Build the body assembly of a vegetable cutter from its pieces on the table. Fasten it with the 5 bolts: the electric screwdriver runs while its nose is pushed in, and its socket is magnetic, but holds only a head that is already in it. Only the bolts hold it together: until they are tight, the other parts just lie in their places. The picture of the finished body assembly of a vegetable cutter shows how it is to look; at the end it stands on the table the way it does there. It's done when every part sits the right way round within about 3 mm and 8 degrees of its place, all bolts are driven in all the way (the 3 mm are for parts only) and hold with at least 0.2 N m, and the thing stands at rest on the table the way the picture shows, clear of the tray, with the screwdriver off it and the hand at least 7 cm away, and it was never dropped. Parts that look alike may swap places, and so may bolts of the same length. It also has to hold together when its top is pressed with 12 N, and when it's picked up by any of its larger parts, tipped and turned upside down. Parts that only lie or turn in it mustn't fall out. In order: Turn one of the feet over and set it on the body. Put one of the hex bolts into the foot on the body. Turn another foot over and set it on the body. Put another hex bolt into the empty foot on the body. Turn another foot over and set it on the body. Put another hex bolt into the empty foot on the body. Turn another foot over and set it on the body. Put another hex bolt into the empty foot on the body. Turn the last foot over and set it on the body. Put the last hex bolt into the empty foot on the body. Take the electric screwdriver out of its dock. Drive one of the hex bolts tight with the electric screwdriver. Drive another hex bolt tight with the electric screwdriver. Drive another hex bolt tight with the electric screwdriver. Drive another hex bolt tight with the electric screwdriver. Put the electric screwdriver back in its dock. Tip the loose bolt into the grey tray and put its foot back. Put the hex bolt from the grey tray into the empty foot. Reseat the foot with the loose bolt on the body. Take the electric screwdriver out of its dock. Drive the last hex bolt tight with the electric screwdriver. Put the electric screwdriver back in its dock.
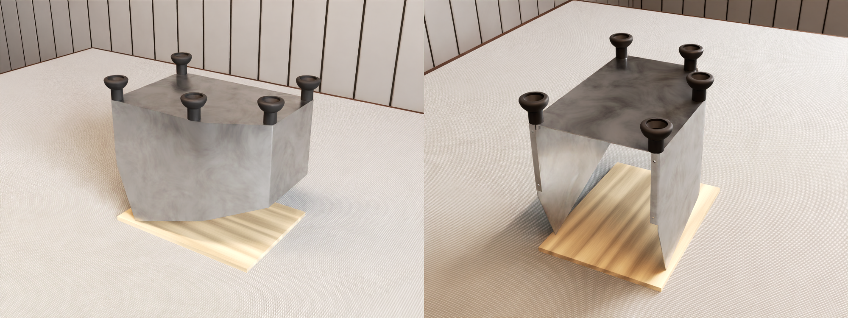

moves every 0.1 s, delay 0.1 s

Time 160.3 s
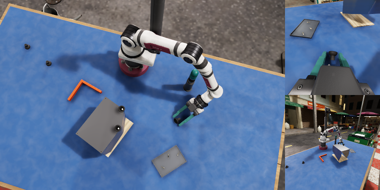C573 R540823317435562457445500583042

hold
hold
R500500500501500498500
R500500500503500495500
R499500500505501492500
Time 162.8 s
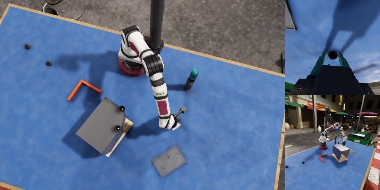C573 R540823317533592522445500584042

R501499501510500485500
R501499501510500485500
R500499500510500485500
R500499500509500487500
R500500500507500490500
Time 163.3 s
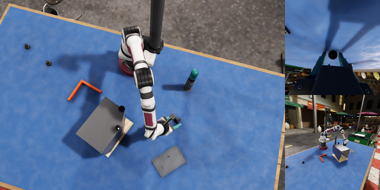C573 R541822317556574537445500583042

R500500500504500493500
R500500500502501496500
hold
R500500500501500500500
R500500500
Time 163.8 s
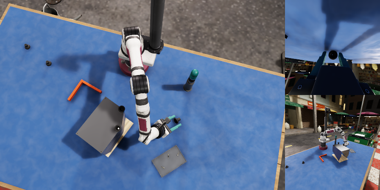C573 R541822317565564542445500584042

hold
hold
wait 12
R500500501500501500500
R500500501500502500500
R500500501500503499500
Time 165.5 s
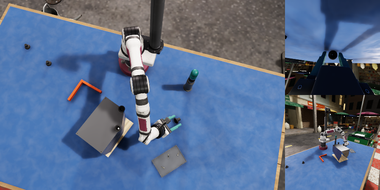C573 R541822318565564542446500584042

R500500500499503499500
R499500500499503500500
R499500501500502500494
R500500500
hold
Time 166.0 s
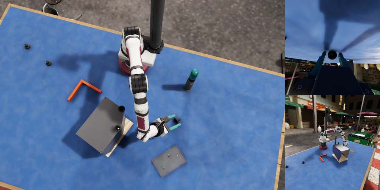C573 R540822318567564538450501587037

R500500500500500500494
hold
R500500500500500500494
hold
hold
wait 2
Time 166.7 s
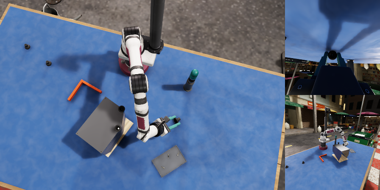C573 R540822318567563538450501587030

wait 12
R500499500
R500496500500500501500
R498492500
R494485499498500503500
R488477498497501505500
R479470497495501509500
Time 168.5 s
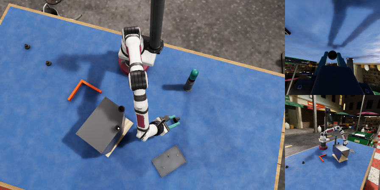C573 R539817318565567536451501587030

R471466496494500512500
R465464496493500514500
R462463496492500516500
R460464497492500516500
R459465498493501516500
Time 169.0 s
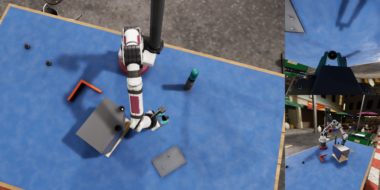C573 R522798316548584524452502588030

R458466499493501516500
R457466500493501516500
R455467502493501516500
R455467505493501516500
R455466507494501516500
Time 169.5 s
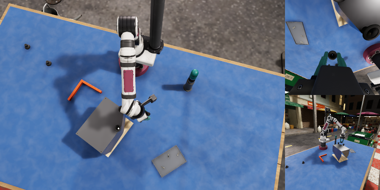C573 R499780317523597510455502589030

R454467508494501516500
R453473510493501516500
R453480514493501517500
R453488518493501517500
R453496521493501518500
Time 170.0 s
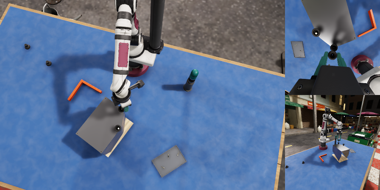C573 R475766323496600496456502590030

R456505523494501518500
R461510522494502516500
R471512518495501513500
R481512513497501509500
R489509508498501506500
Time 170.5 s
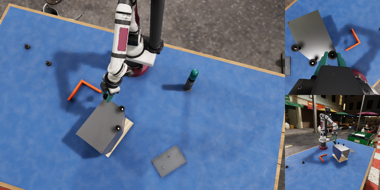C573 R455770334470594485458501591030

R495505504
hold
R500501500
hold
hold
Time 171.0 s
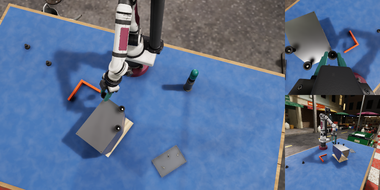C573 R453772335466593485459500591030

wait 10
R500501500
R500503500
R499505500
R499507499
R500508499
R500507500
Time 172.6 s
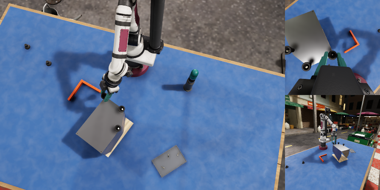C573 R453774335466593485459500591030

R500505500
R500503500500500500514
R500502500500500500512
hold
hold
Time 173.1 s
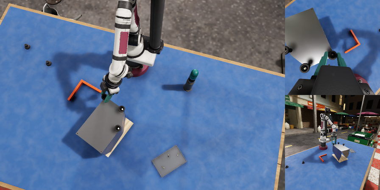C573 R453777335466593485459500591031

hold
hold
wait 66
R500499500
R500496499
R501492498
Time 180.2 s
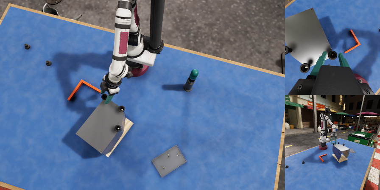C573 R453777335466593484459500591042

R503488496500501500500
R506485490500502499500
R512483481501504498500
R518485474501507497500
R524491467501509496500
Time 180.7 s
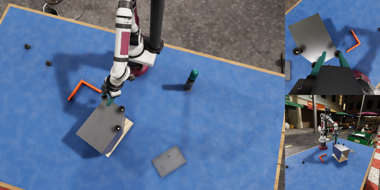C573 R457769329467594487463500593042

R528497463501510495480
R530500461500511495500
R531504462500511495500
R532508463500511494500
R533514465499511494500
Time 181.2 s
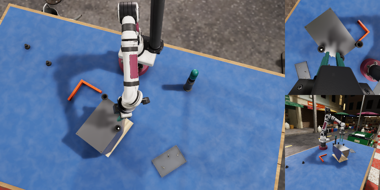C573 R472768309473596495482500598022

R533520468499510494500
R532525472498510494500
R532529476498511494500
R532532478498511494500
R532534478498511494500
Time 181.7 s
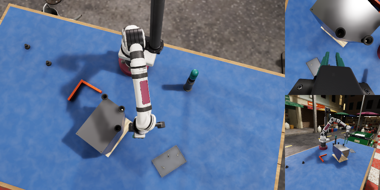C573 R489780293482598499503501600022

R532534476498510494500
R532533473497510494500
R530532470497510494500
R530532469497510494500
R530532468497510494500
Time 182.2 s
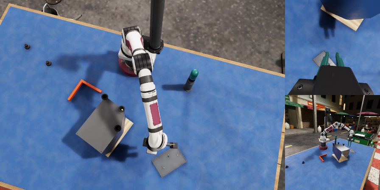C573 R506797279491600500522502597022

R529532467496510494500
R528532468496510494500
R527531470496509495500
R523529474496508496500
R516524480497506496500
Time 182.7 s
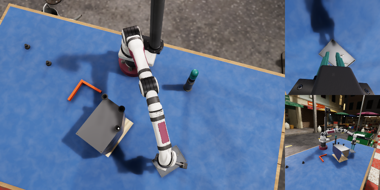C573 R521814263499600497540503592022

R509518487
R504511492498501499500
R502506496
hold
hold
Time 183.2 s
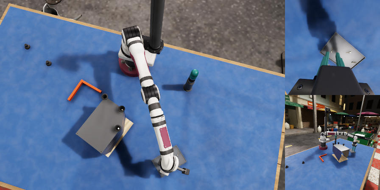C573 R524821258501600495544504590022

hold
R500500499
hold
hold
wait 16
R500500500500501499492
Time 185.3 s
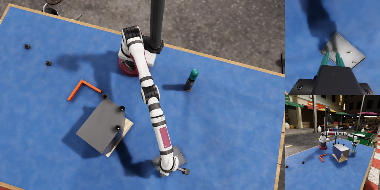C573 R524821258501600494544505590022

R499502499499502499500
R499504499499503499500
R499505499499502499500
R499506499
R500506500
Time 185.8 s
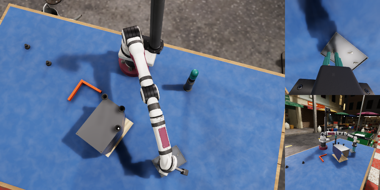C573 R524822257503600493547505588014

R500505500
R500503500
R500503500
hold
R500500500
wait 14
R500500500500500500496
hold
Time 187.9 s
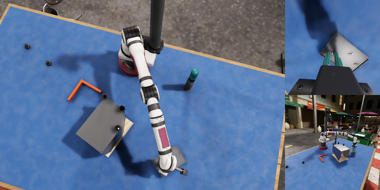C573 R524824257503600493546505588014

hold
R500500500500500500497
hold
hold
hold
R500500500500500500497
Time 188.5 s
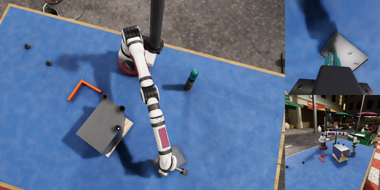C573 R524824257503600493546505588007

hold
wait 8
R500499500
R500496500
R498491501499500499500
R496486503499500498500
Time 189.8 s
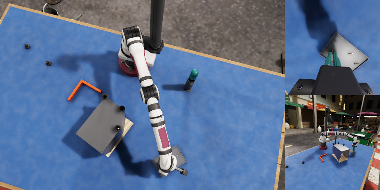C573 R524823257503600493547505588006

R491479508499500496500
R485472514498499493500
R480469519497499491500
R476469522496500490500
R473469525496499489500
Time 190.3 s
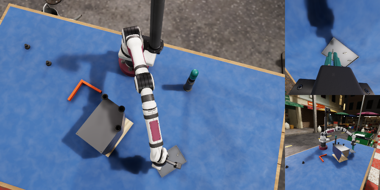C573 R518811263513598488546505589006

R471468527496499488500
R471468527496499488500
R472468526497499488500
R473467526497499488500
R473466526496499488500
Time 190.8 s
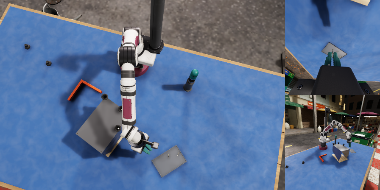C573 R503794277534592479546504589006

R472466524496499488500
R471466522497499488500
R471466518496499487500
R469466515496499487500
R467470515496499486500
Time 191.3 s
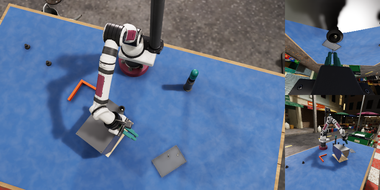C573 R488775290553579471546502589006

R466476518495499486500
R466484524495499486500
R466493530495499486500
R466499534495499486500
R468502536495499486500
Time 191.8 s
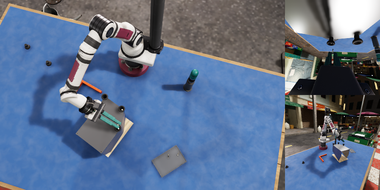C573 R470764302571560464546499589006

R470503536495499486500
R472503536496499487500
R476504532497499489500
R481504527497499491500
R487504519498499494500
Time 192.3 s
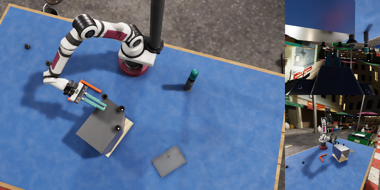C573 R454765321583538459545497589006

R492504510499499497500
R496503504
hold
hold
R500500500
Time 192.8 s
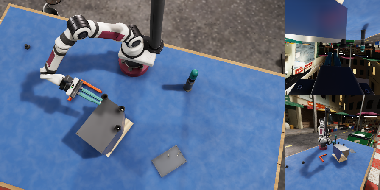C573 R450767327585532459544497590006

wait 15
R501500502
R503500505500500499500
R505500510
R508500514
R508501514
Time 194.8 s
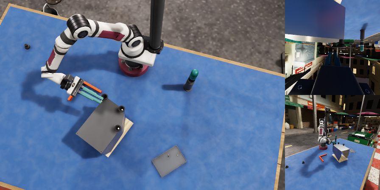C573 R452767329586531459544496590006

R507504512
R505507509
R503508504
R501506501
R500504501
